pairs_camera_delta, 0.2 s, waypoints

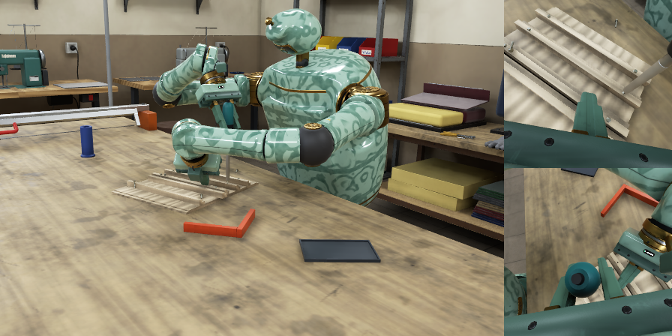R -57 -108 1371, 34 91 -26, -81 14 -57, 29. L -126 32 1395, 10 49 87, 99 7 -15, 0. Base. Camera 439, 2 -96 -26

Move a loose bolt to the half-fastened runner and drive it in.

R: position x=-1 y=+4 z=+1 rotation rx=+0.2 ry=+0.0 rz=-0.2 grip=-28 | L: position x=+0 y=+7 z=+2 rotation rx=-1.0 ry=+0.0 rz=+0.0 | base forward=+0 left=+0 turn_left=+0.0
